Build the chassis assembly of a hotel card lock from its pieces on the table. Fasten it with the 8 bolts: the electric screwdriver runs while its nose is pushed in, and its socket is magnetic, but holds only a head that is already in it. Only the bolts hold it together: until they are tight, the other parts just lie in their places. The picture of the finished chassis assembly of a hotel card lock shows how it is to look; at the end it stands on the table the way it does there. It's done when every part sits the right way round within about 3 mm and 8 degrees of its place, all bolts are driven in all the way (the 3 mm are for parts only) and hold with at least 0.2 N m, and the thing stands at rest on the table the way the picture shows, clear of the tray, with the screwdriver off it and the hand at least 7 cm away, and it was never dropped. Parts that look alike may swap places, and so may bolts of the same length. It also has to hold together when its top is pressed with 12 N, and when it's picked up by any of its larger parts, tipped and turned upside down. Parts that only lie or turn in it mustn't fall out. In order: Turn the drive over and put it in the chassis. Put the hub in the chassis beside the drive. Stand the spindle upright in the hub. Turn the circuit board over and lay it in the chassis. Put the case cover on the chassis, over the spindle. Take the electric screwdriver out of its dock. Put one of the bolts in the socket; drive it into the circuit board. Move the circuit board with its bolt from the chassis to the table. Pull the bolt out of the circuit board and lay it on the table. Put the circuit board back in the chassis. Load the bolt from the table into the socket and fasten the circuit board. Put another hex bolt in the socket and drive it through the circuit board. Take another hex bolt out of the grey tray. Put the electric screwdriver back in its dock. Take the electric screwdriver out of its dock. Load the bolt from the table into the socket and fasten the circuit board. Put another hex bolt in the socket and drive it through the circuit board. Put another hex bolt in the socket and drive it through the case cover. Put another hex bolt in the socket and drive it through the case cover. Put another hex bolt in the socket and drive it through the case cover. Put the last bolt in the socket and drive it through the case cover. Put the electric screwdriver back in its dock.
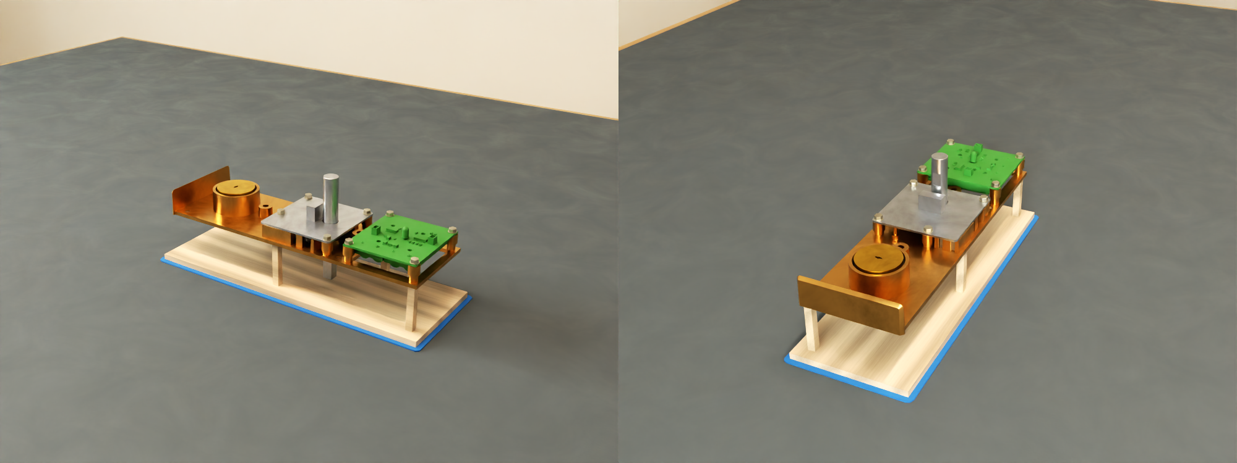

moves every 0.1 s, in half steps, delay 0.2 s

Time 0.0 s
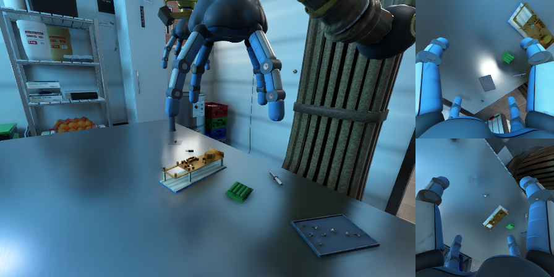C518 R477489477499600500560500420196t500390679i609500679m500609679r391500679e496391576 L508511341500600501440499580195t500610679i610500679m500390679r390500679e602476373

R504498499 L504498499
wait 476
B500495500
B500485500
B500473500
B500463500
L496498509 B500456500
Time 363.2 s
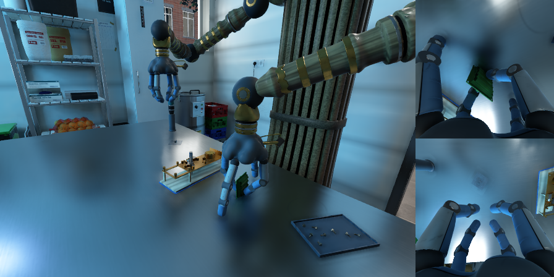C518 R449526479500600501475501403040t500471679i530500679m500530679r470501679e473467580 L526580376501600499584499445011t500518674i616500677m500487672r384500676e612465338

Lt500495498m500506497
hold
Lm500507497
Lt500494497
hold
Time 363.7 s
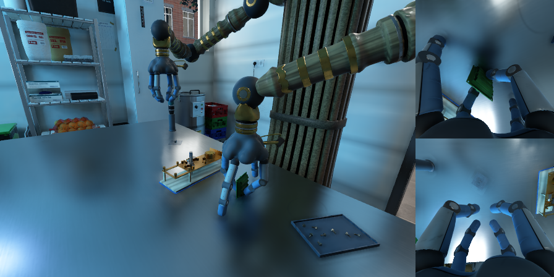C518 R449526479500600501475501403040t500471679i530500679m500530679r470501679e473467580 L526580376501600500584499445010t500517675i616500677m500487673r384500676e612465337

Lm500507496
L504500499500500502500t500494497m500508496
L504500499503500507500
L506498499509500515500
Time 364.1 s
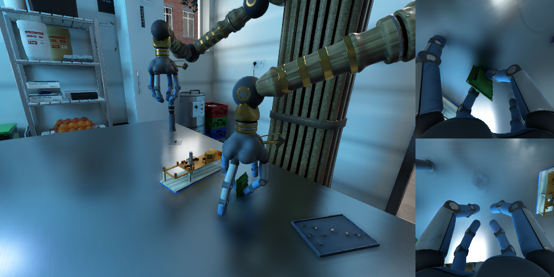C518 R449526479500600501475501403040t500471679i530500679m500530679r470501679e473467580 L526580376500600500584500445010t500517675i616500677m500487673r384500676e613465337

L508498498514500522500t500493497
L507496497518500527500
L507494497520500531500m500509495
L506494497520500531500t500495498m500506497
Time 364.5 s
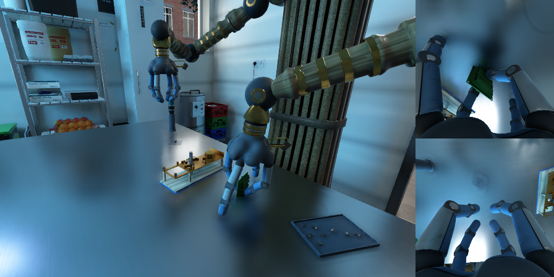C518 R449526479500600501475501403040t500471679i530500679m500530679r470501679e473467580 L526580376486599509583517446010t500517675i616500677m500488674r384500676e626467337

L506494497518500527500t500499499m500502499
L506494497512500520500t500501500m500499500
L506496499505500507500t500502500m500499500
L506496499497500496500m500498500
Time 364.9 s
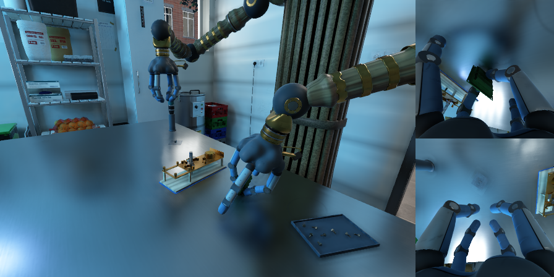C518 R449525479500600501475501403040t500471679i530500679m500530679r470501679e473467580 L527578375468592521577539449011t500518676i616500677m500487674r384500676e642470339

L506496497492500489500t500502500m500497500
L506498497491500485500t500507500i507500497m500491501r493500497
L506498497491500483500t500515501i517500491m500483503r484500492e455482488
L507498497489500484500t500520502i519500489m500477504r483500490
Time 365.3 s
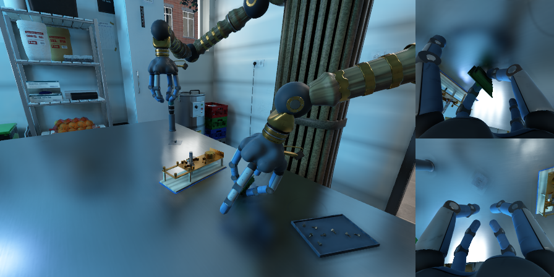C518 R449526479500600501475501403040t500471679i530500679m500530679r470501679e473467580 L528578375473595517579532448019t500522676i617500677m500483674r383500676e639468338

L507500497488500482500t500521502i515500490m500476503r484500489
L508502498489500484500t500519501i512500491m500477502r485500489
R502498502 L508502498489500484500t500518500i510500491m500479501r490500493
L508504498489500484500t500518501i508500494m500480501r493500495
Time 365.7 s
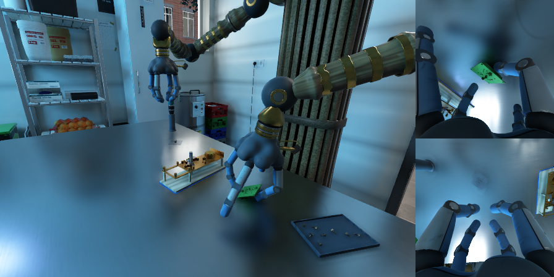C518 R449526479500600501475501403040t500471679i530500679m500530679r470501679e473467580 L530578373485598509582517446072t500547678i638500664m500456678r361500663e630465336

L506504497491500485500t500512500
L507504497491500487500t500506500m500492500
L507504497492500489500i501500499r499500499
L509500496494500491500
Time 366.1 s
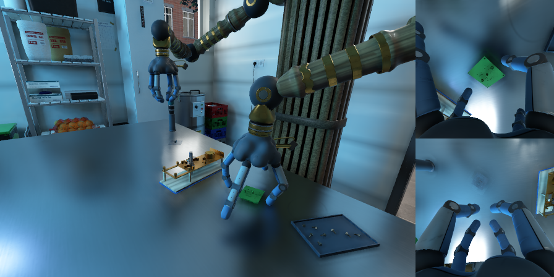C518 R449526479500600501475501403040t500471679i530500679m500530679r470501679e473467580 L531580373496600502584504445108t500565679i645500658m500437679r355500659e622464336

L511492494
L513480493
L509464496
L504452499
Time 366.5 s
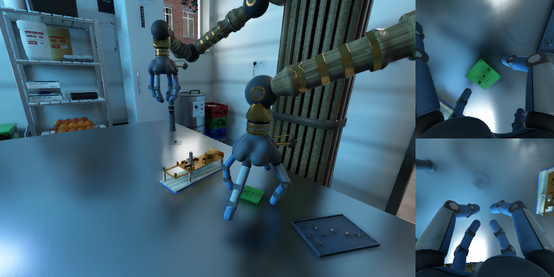C518 R449526479500600501475501403040t500471679i530500679m500530679r470501679e473467580 L533578371500600500584500445110t500565679i646500658m500435679r355500659e621462335

L502458500e494474489
L502470500
hold
L500496502500500498500
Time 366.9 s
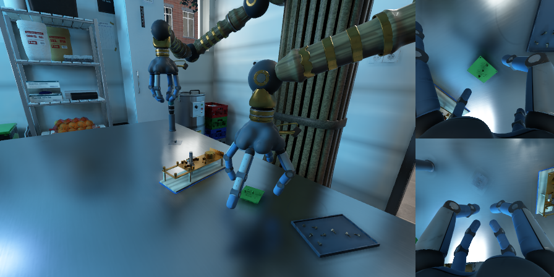C518 R449526479500600501475501403040t500471679i530500679m500530679r470501679e473467580 L534570371500600499584500445110t500565679i646500658m500435679r355500659e622457333

hold
L502498502
hold
hold
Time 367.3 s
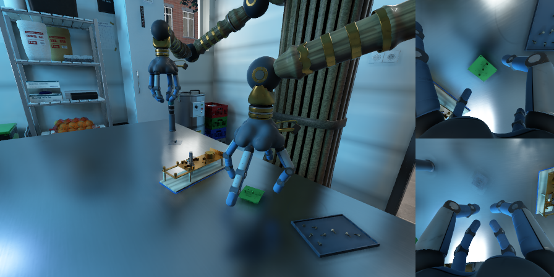C518 R449526479500600501475501403040t500471679i530500679m500530679r470501679e473467580 L534569371501600499584499445110t500565679i646500658m500435679r355500659e621456332

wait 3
L500498500t500497500m500503500
L494496499t500495500m500505500
L487494498t500497500r499500499
L483492497t500487497i496500504m500520496r502500501
L479490496t500478494i493500506m500532491r506500505
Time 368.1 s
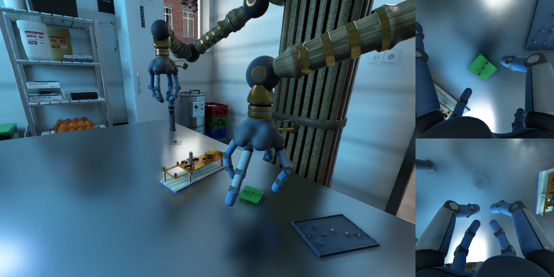C518 R449526479500600501475501403040t500471679i530500679m500530679r470501679e473467580 L532568371501600499584499445102t500561679i646500658m500439679r356500659e620456333

L481490496t500502501i501500499m500497501r496500496
L487492496r493500494
L494496499r491500492
Lm500492501r495500496
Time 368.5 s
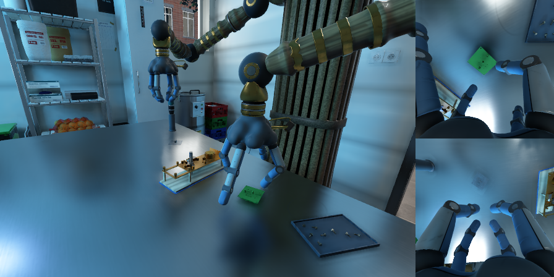C518 R449526479500600501475501403040t500471679i530500679m500530679r470501679e473467580 L528567370501600499584499445088t500556678i644500659m500448678r359500662e617456333

hold
hold
hold
hold
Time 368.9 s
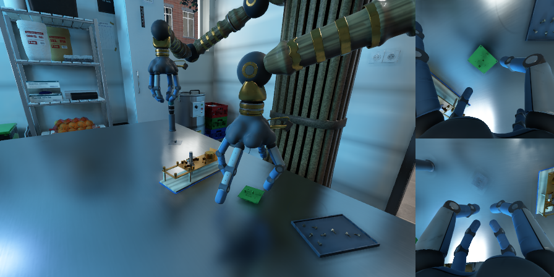C518 R449526479500600501475501403040t500471679i530500679m500530679r470501679e473467580 L527567370501600499584499445100t500560679i646500657m500440679r354500658e616456333

L502498500
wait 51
Lt500501500i499500501m500498500r501500501
Lt500511503i492500507m500488503r508500507
Lt500528504i480500514m500471503r520500514
Lt500541501i470500518m500462501r530500518
Lt500536497i472500515m500463497r528500514
hold
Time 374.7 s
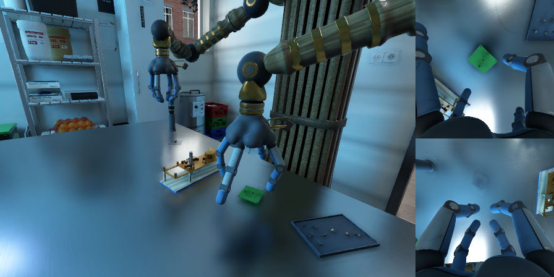C518 R449526479500600501475501403040t500471679i530500679m500530679r470501679e473467580 L527567370501600499584499445140t500580683i633500668m500421683r367500668e616456333

Lt500510497
hold
Lt500502499
Lt500499500
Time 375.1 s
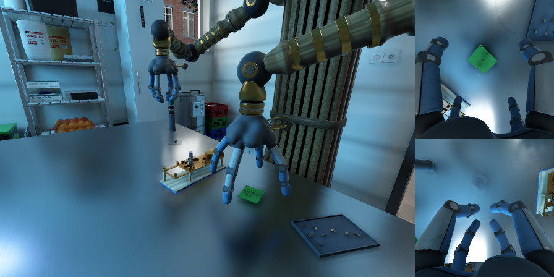C518 R449526479500600501475501403040t500471679i530500679m500530679r470501679e473467580 L527567370501600499584499445195t500610679i611500679m500391679r390500678e616456333

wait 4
Lt500497500i497500500m500502500r504500500
L502500502t500491500i491500500m500508500r509500500
L504500501t500488500i489500500m500511500r513500500
L507500503t500490500i489500499m500511499r512500500
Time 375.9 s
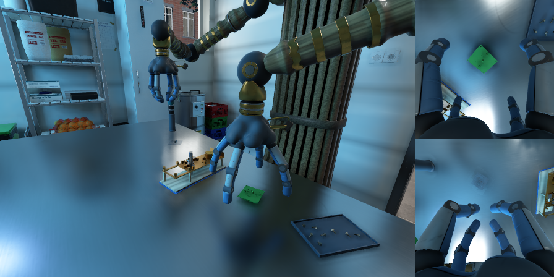C518 R449526479500600501475501403040t500471679i530500679m500530679r470501679e473467580 L527567370501600499584499445192t500606679i606500679m500394679r395500679e616456333

L507500503t500493500i490500499m500510499r512500500
L507502505t500495500i489500500m500511500r512500500
L509502504t500495500i488500500m500512500r512500500
L509502504500498502500t500494500i487500500m500512500r512500500
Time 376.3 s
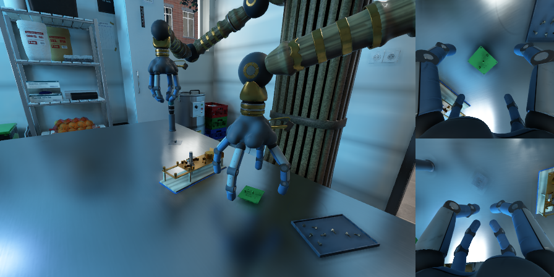C518 R449526479500600501475501403040t500471679i530500679m500530679r470501679e473467580 L528567370501600499584499445165t500594679i591500679m500409679r411500679e617456333

L509502504t500492500i488500500m500512500r512500500
L509502504t500491500i488500500m500512500r512500500
L509502502t500491500i488500500m500512500r512500500
L509502502500498500500t500491500i488500500m500512500r512500500
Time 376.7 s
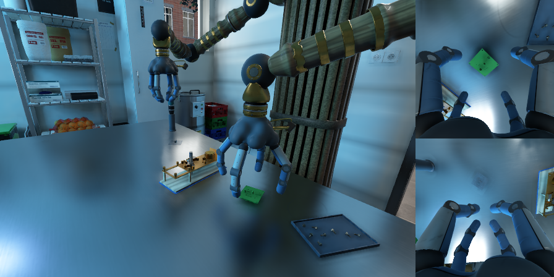C518 R449526479500600501475501403040t500471679i530500679m500530679r470501679e473467580 L530568371500600500584500446141t500585679i576500679m500424679r426500679e619457333

L509502504t500491500i488500500m500512500r512500500
L509502504t500491500i488500500m500512500r511500500
L509502504t500490500i495500500m500505500r505500500
L509504504500498500500t500488500i495500500m500505500r504500500
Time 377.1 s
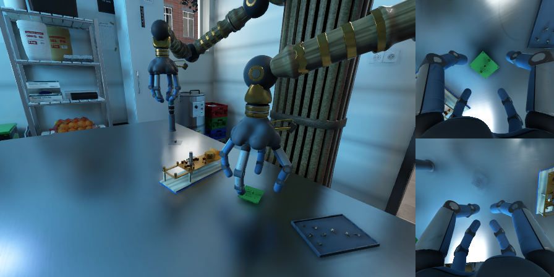C518 R449526479500600501475501403040t500471679i530500679m500530679r470501679e473467580 L531569372500600500585500447115t500573679i561500679m500438679r440500679e620458333

L509506502t500488500i496500500m500504500
L507510503t500498499i495500499m500505499r505500499
L505512503t500488497i480500495m500520495r520500495
L505514503t500478494i467500489m500533489r533500489
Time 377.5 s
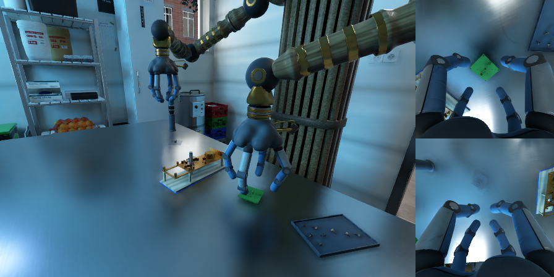C518 R449526479500600501475501403040t500471679i530500679m500530679r470501679e473467580 L533570372500600500585499448097t500560679i556500679m500444679r444500679e621459333

L502512502t500476494i469500489m500531489r531500489
Lt500506503i517500505m500484505r483500505
L502500500i528500509
hold
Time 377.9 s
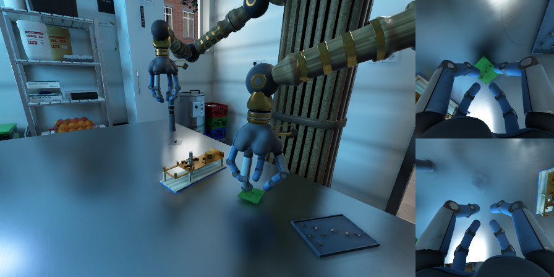C518 R449526479500600501475501403040t500471679i530500679m500530679r470501679e473467580 L533573373500600500585499447052t500541675i530500671m500470671r470500671e621460334

hold
hold
hold
hold
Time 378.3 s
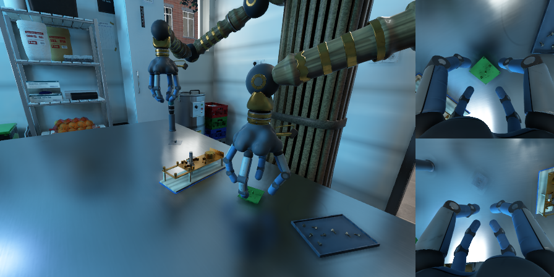C518 R449526479500600501475501403040t500471679i530500679m500530679r470501679e473467580 L533573373500600500585499447091t500556679i556500679m500445679r444500679e621460334

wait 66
L502506500
L502512500
L502520500
L500524500498498500500e487510507
L502522502
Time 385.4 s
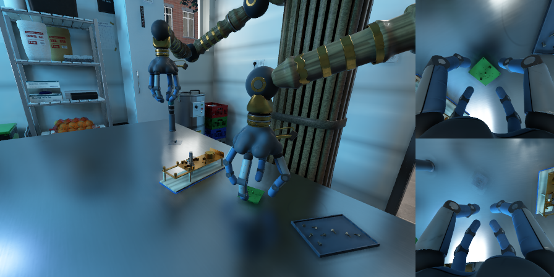C518 R449526479500600501475501403040t500471679i530500679m500530679r470501679e473467580 L533576372500600500585499447091t500556679i556500679m500445679r444500679e621462335

L502516502500500500500
L502512502
L502506502
L502502502
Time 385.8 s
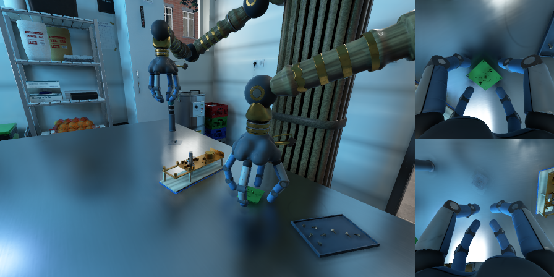C518 R449526479500600501475501403040t500471679i530500679m500530679r470501679e473467580 L533580373501600499585499448091t500556679i556500679m500445679r444500679e619463336

hold
Lt500494500i495500500m500506500r505500500
Lt500489500i489500500m500511500r511500500
Lt500487500i488500500m500513500r512500500
Lt500487500i488500500m500513500r513500500
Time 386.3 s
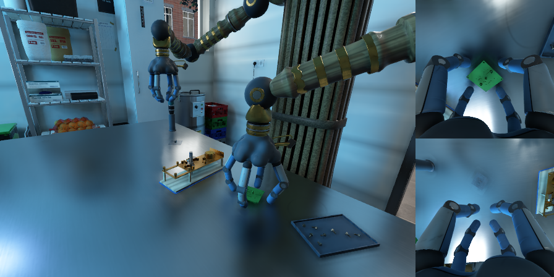C518 R449526479500600501475501403040t500471679i530500679m500530679r470501679e473467580 L533580373501600499585499448085t500552679i553500679m500448679r447500679e619464336

Lt500494500i494500500m500506500r506500500
Lt500495500i495500500m500505500r506500500
Lt500497498i496500498m500503498r505500498
Lm500503498
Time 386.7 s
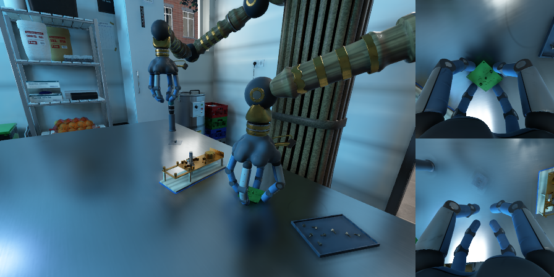C518 R449526479500600501475501403040t500471679i530500679m500530679r470501679e473467580 L533580373501600499585499448058t500539680i542500679m500461679r458500680e619464336

Lt500498499i496500498
hold
hold
Lm500502500
hold
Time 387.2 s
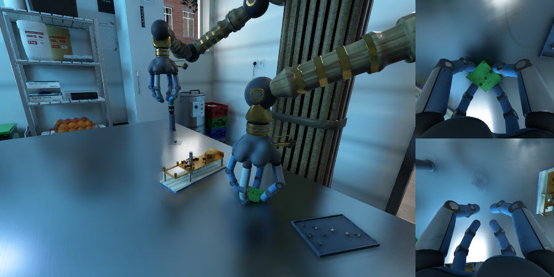C518 R449526479500600501475501403040t500471679i530500679m500530679r470501679e473467580 L533580373501600499585499448057t500538679i542500679m500462678r458500679e619464336

hold
L502498500500498500500
L502498500500494500500
L502498500500488500500
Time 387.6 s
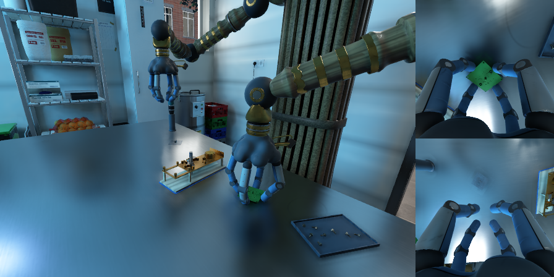C518 R449526479500600501475501403040t500471679i530500679m500530679r470501679e473467580 L533580373501600499586499448057t500538679i542500679m500462679r458500679e619464336

L502498500500482500500
L502498500500480500500
L502498502500484500500
L502498502500490500500t500499499i498500499m500501499r502500499
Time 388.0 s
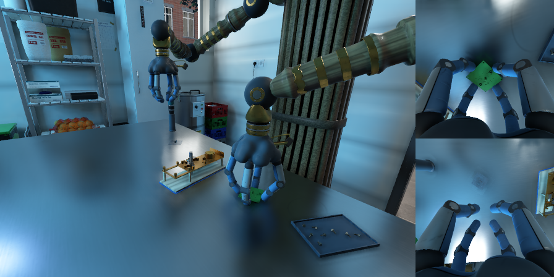C518 R449526479500600501475501403040t500471679i530500679m500530679r470501679e473467580 L533580372501600499591499459057t500538679i542500679m500462679r458500679e621466337

Lt500499500i499500500m500501500r501500500
Lt500501500i501500500m500499500r499500500
Lt500502500i502500500m500498500r498500500
Lt500503500i503500500m500497500r498500500
